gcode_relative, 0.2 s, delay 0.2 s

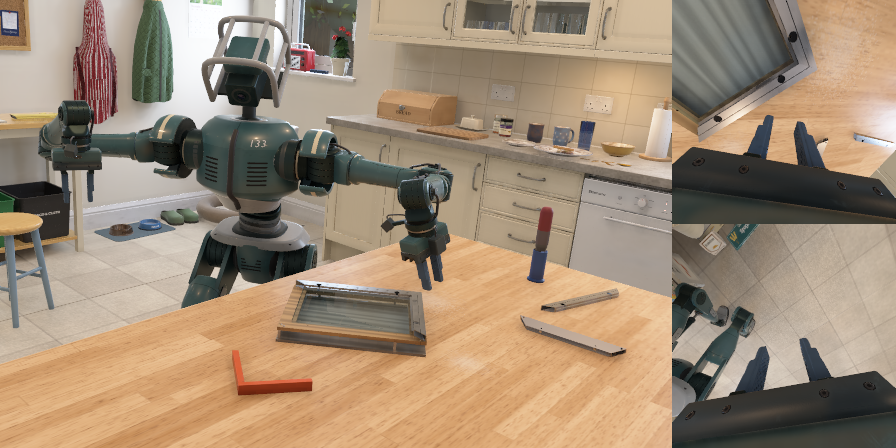R 341 -329 182, 0 0 -100, 62 -78 0, 44. L 380 565 113, -18 26 -95, -80 53 29, 30. Base. Camera 1749 617 614, -94 -19 -28, -22 97 7

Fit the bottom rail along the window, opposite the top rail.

T2 G91 G1 X-10.6 Y41.7 Z-1.9 A2.2 B1.0 C1.3 S30.2
